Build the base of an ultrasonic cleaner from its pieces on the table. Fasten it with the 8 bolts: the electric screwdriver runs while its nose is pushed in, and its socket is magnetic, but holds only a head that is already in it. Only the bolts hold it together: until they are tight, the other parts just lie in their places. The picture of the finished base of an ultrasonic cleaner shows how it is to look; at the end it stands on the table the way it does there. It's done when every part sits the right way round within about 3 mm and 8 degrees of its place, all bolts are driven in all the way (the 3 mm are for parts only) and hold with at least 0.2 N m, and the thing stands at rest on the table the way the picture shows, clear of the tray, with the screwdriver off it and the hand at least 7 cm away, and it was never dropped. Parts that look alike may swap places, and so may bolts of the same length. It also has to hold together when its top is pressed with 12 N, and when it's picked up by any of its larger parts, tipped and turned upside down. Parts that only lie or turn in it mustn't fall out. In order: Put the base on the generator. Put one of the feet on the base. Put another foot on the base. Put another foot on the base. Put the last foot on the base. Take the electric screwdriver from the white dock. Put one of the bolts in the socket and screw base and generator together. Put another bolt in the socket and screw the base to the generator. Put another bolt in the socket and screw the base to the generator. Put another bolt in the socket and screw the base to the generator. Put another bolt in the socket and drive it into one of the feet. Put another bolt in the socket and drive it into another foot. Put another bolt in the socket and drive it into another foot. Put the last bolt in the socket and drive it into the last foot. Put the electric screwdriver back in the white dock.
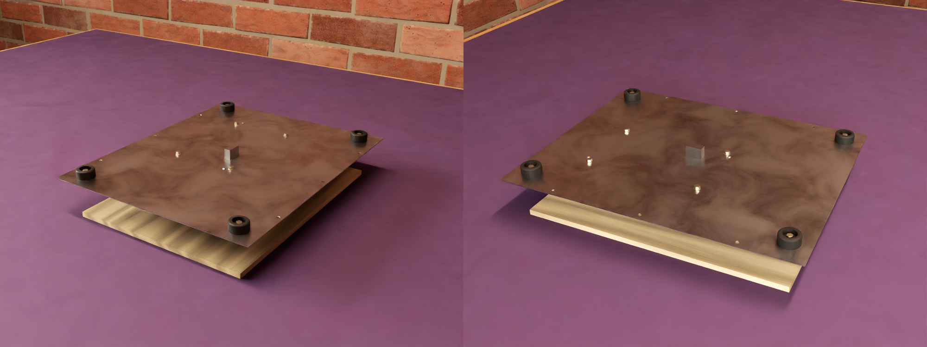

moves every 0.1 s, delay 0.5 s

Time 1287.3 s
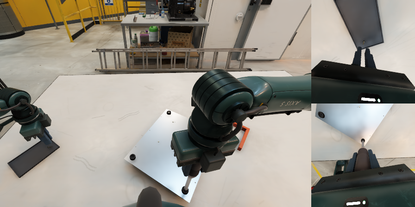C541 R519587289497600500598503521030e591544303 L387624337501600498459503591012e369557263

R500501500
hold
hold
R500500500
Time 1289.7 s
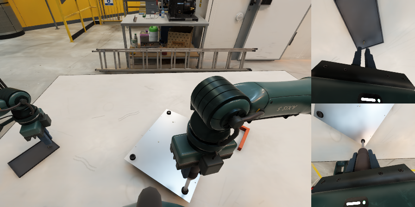C541 R519589289497600500598503521030e590548303 L387624337502600498459502591012e369557263

hold
hold
hold
hold
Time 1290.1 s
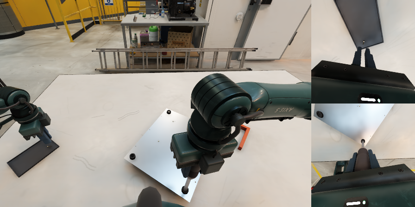C541 R519588289497600500598503521030e590549303 L387623336502600498459502591012e369556263

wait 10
R500501500 L498503499
R500502500e501495500 L496507498
R500504500e502492500 L493512496
R500504500e502492499 L491515496e499502496
R500504500 L493514496
R501505500 L496513497
L498511499
L499506501
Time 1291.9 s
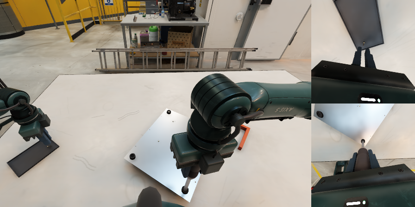C541 R519587289497600500598503521030e590547303 L386624336502600498459503591012e368557262

hold
hold
L501502500500500500495
hold
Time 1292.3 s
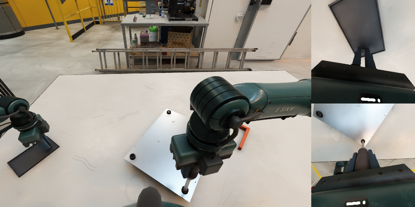C541 R519589289497600500598503521030e591546303 L383631334502600498459503591012e369558262

R500504500
hold
L500502500500500500497
hold
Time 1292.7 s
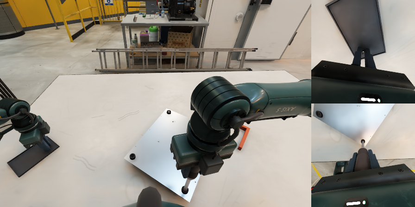C541 R519589289497600500598503521030e591546303 L383632335501600498459503591010e369558262

hold
hold
hold
hold
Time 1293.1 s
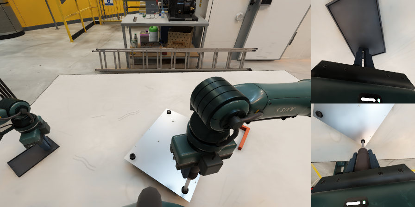C541 R519589289497600500598503521030e590547303 L383632334501600498459502591006e369558262

R500504500
L500500501
L500497501
L498494499
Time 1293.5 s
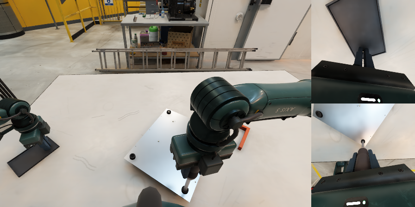C541 R519589289497600500598503521030e590547303 L383632334501600498459502591006e368558262

L496493496
L495497494
L495502495
R500504500 L497505497
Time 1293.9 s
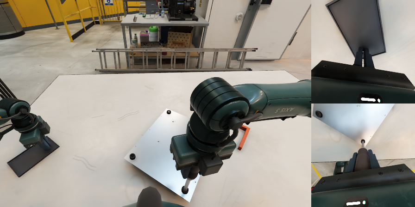C541 R519589289497600500598503521030e590547303 L383632334501600498459502591006e369558262

L498505499
L499504500
L500502500500500500505
hold
